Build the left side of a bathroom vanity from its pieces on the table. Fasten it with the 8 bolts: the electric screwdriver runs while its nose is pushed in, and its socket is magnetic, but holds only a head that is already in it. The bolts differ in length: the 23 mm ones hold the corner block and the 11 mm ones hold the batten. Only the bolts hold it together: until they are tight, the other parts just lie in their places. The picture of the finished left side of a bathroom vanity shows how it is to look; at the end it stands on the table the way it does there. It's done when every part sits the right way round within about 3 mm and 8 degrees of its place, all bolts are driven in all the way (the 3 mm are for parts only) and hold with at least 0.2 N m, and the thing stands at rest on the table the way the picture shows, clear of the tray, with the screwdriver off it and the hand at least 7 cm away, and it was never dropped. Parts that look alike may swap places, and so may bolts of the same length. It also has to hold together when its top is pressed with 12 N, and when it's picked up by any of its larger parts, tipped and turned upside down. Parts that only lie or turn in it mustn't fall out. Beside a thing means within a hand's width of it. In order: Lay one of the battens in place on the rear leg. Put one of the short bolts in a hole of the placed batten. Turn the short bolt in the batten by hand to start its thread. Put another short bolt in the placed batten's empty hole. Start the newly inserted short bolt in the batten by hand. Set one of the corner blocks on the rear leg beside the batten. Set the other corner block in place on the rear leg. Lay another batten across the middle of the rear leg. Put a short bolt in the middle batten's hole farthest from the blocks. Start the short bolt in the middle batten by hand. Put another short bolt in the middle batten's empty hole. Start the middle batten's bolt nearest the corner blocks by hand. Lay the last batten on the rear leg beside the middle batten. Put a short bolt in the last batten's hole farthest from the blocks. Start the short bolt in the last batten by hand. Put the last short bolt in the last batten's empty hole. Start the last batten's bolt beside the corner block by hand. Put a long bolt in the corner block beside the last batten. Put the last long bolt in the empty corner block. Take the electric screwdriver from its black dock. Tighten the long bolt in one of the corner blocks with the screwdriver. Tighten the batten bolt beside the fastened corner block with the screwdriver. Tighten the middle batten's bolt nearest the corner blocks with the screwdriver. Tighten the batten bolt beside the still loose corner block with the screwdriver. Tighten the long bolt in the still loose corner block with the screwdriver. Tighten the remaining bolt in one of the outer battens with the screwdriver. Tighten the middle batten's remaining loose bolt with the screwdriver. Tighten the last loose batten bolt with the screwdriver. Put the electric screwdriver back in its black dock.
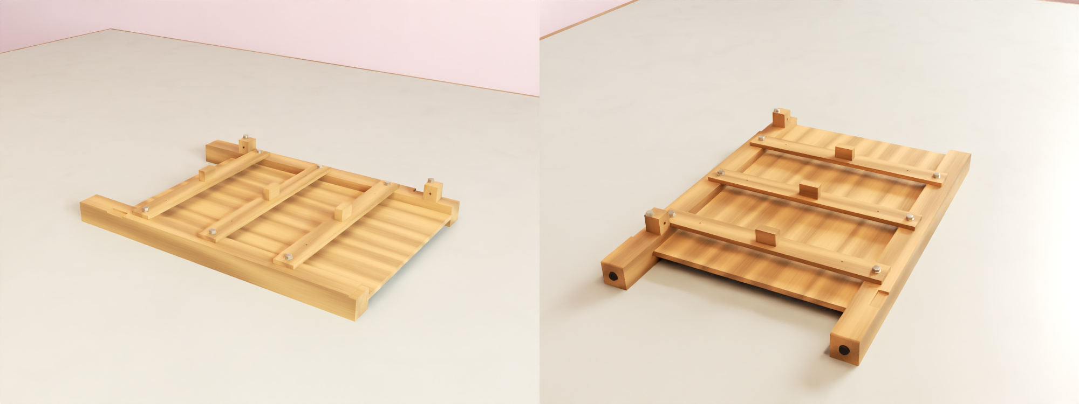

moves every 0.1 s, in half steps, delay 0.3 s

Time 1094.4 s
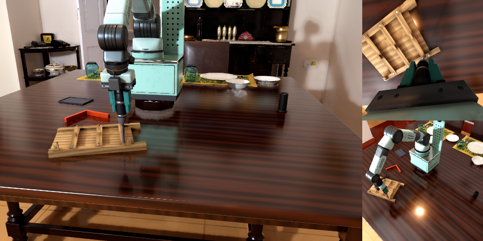C519 R452570483502599517599500489032e454463538

hold
hold
hold
hold
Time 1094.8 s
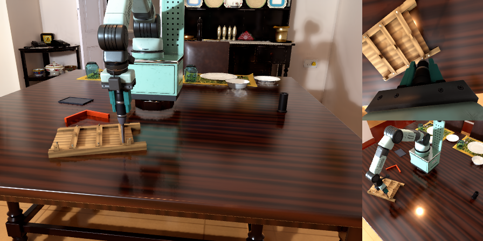C519 R452570483502599517599500489032e454463538

hold
hold
hold
hold
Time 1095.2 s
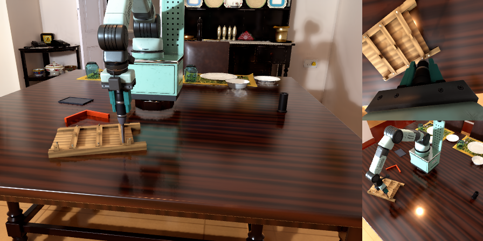C519 R452570483502599517599500489032e454463538

hold
hold
hold
hold
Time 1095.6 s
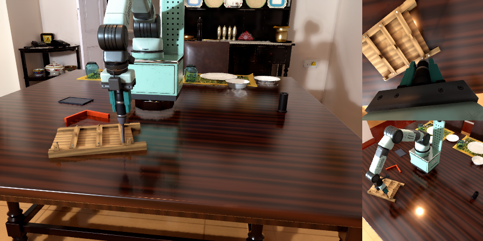C519 R452570483502599517599500489032e454463538

hold
hold
hold
hold
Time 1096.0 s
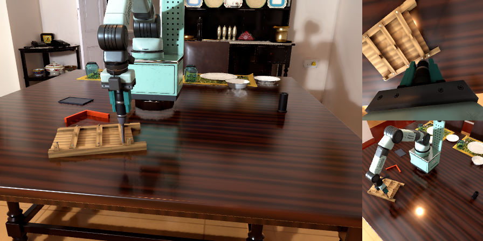C519 R452570483502599517599500489032e454463538

hold
hold
hold
hold
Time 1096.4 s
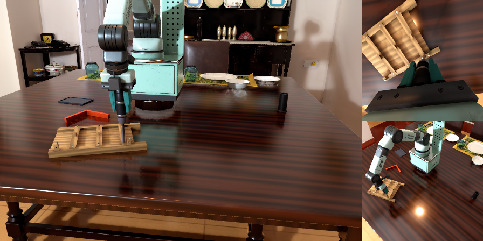C519 R452570483502599517599500489032e454463538

hold
hold
hold
hold
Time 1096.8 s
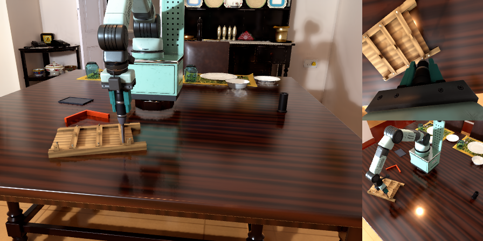C519 R452570483502599517599500489032e454463538

hold
hold
hold
hold
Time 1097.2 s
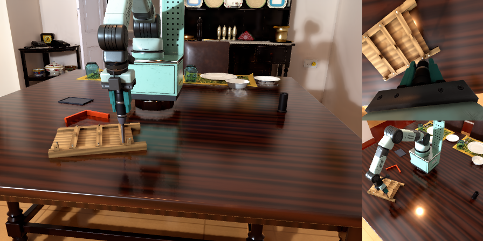C519 R452570483502599517599500489032e454463538

hold
hold
hold
hold
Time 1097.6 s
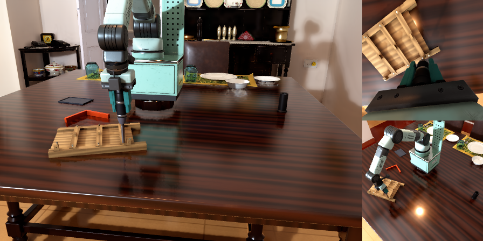C519 R452570483502599517599500489032e454463538

hold
hold
hold
hold
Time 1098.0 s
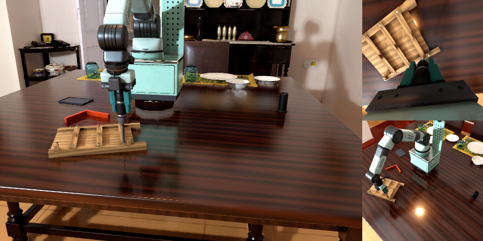C519 R452570483502599517599500489032e454463538

hold
hold
hold
hold
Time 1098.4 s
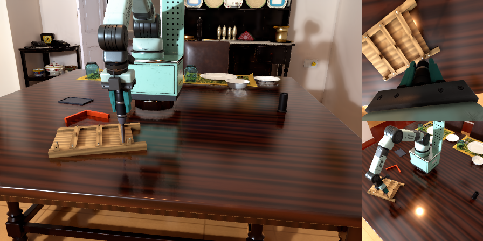C519 R452570483502599517599500489032e454463538

hold
hold
hold
hold
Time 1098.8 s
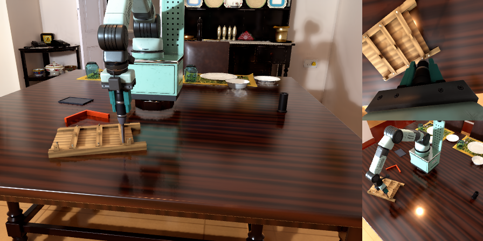C519 R452570483502599517599500489032e454463538

hold
hold
hold
hold
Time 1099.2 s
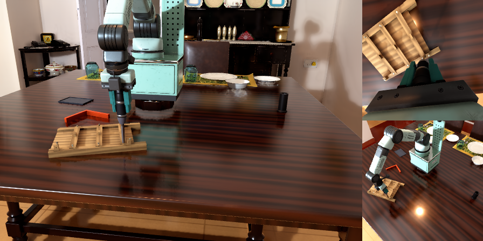C519 R452570483502599517599499489032e454463538

hold
hold
hold
hold
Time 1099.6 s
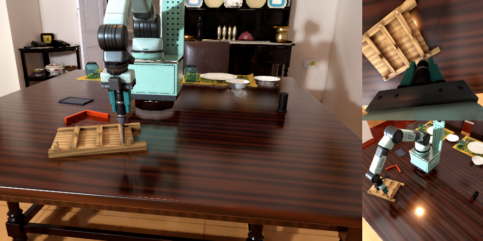C519 R452570483502599517599499489032e454463538

hold
hold
hold
hold
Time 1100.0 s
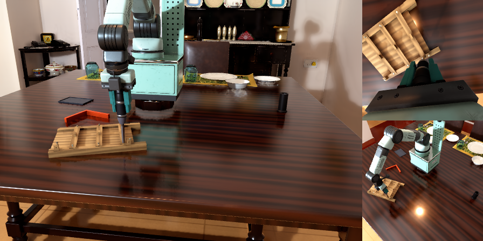C519 R452570483502599517599499489032e454463538

hold
hold
hold
hold
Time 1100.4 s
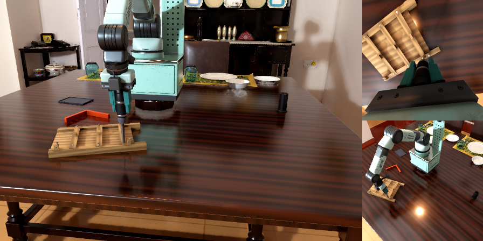C519 R452570483502599517599499489032e454463538

hold
hold
hold
hold
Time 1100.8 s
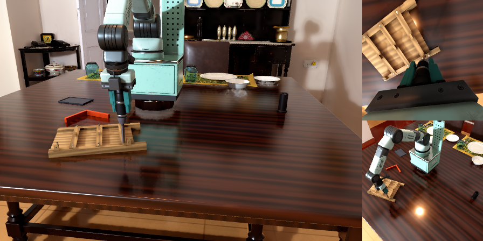C519 R452570483502599517599499489032e454463538

hold
hold
hold
hold
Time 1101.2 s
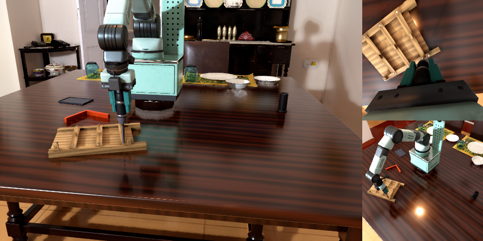C519 R452570483502599517599499489032e454463538

hold
hold
hold
hold
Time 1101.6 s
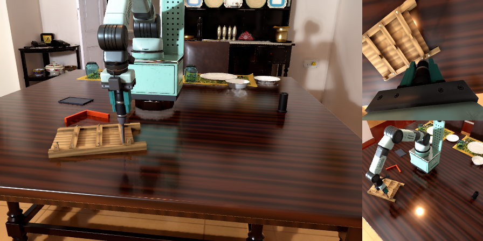C519 R452570483502599517599499489032e454463538

hold
hold
hold
hold
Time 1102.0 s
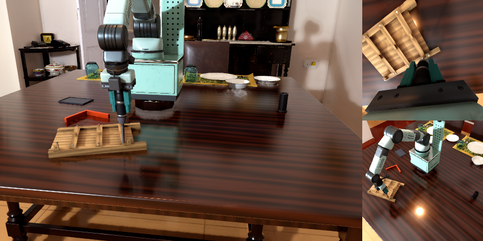C519 R452570483502599517599499489032e454463538

hold
hold
hold
hold
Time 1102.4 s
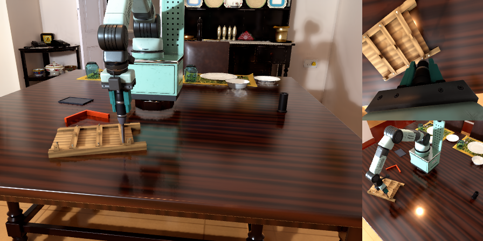C519 R452570483502599517599499489032e454463538

hold
hold
hold
hold
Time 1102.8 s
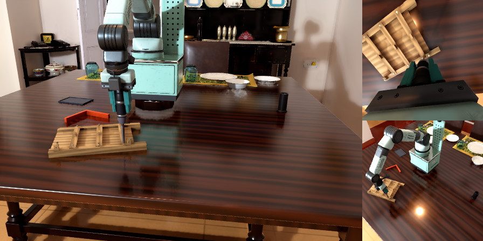C519 R452570483502599517599499489032e454463538

hold
hold
hold
hold
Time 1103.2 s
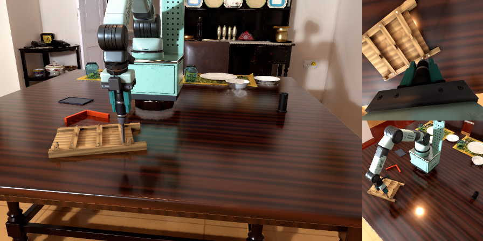C519 R452570483502598517599499489032e454463538

hold
hold
hold
hold
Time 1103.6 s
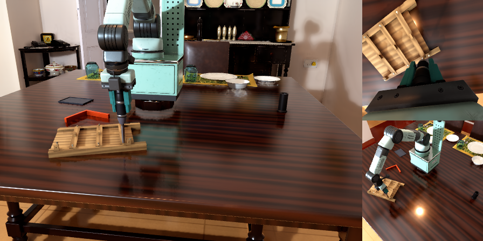C519 R452570483502598517599499489032e454463538

hold
hold
hold
hold
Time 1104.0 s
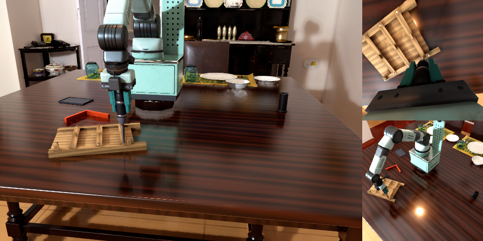C519 R452570483502598517599499489032e454463538

hold
hold
hold
hold
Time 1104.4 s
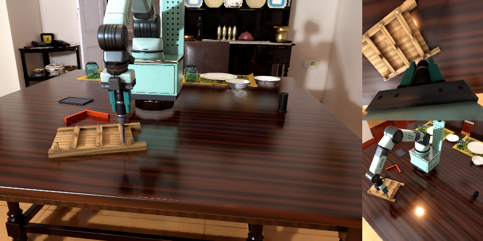C519 R452570483502598517599499489032e454463538

hold
hold
hold
hold
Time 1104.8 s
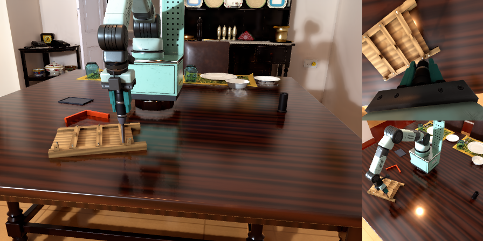C519 R452570483502598517599499489032e454463538

hold
hold
hold
hold
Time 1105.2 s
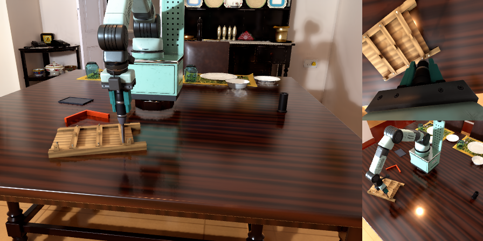C519 R452570483503598517599499489032e454463538

hold
hold
hold
hold
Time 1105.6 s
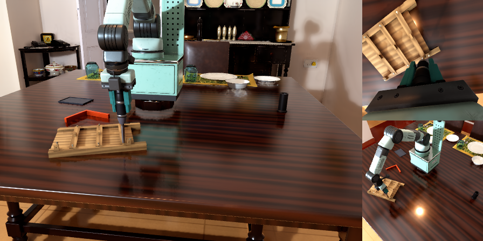C519 R452570483503598517599499489032e454463538

hold
hold
hold
hold
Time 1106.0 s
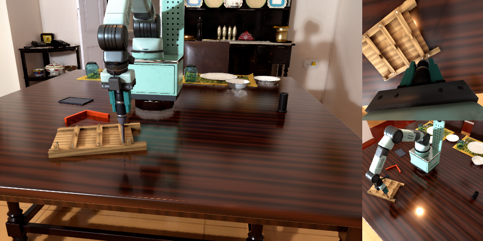C519 R452570483503598517599499489032e454463538

hold
hold
hold
hold
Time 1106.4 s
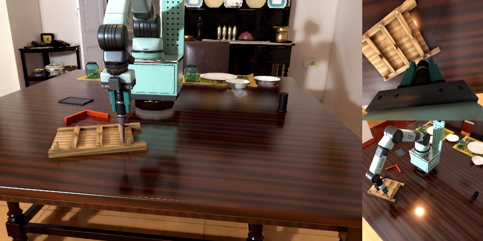C519 R452570483502598517599499489032e454463538

hold
hold
hold
hold
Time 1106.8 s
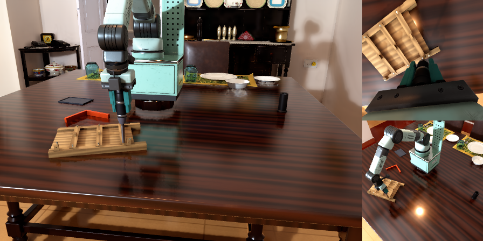C519 R452570483503598517599499489032e454463538

hold
hold
hold
hold
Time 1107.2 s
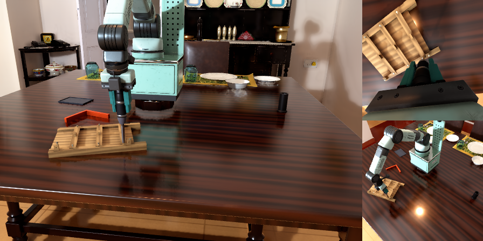C519 R452570483503598517599499489032e454463538

hold
hold
hold
hold
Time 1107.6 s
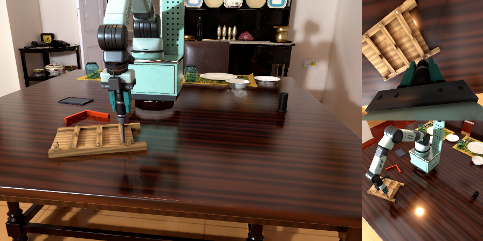C519 R452570483503598517599499489032e454463538

hold
hold
hold
hold
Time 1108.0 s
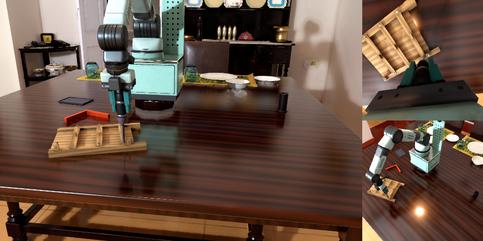C519 R452570483503598517599499489032e454463538

hold
hold
hold
hold
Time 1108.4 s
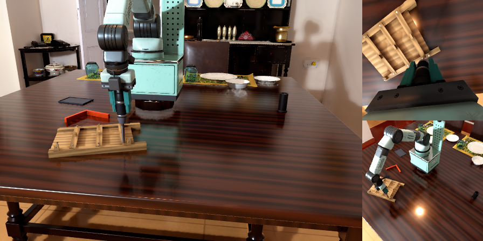C519 R452570483503598517599499489032e454463538

hold
hold
hold
hold
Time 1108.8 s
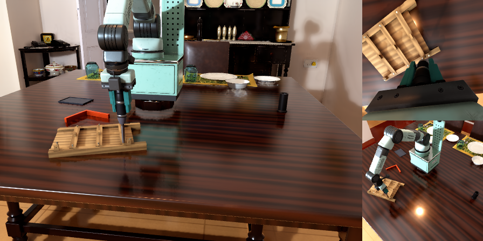C519 R452570483503598517599499489032e454463538

hold
hold
hold
hold
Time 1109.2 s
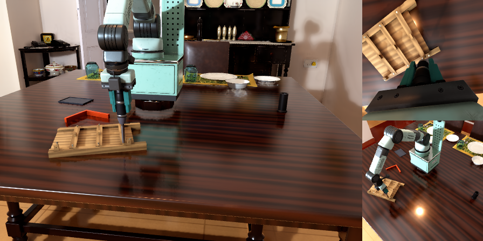C519 R452570483503598517599499489032e454463538

hold
hold
hold
hold
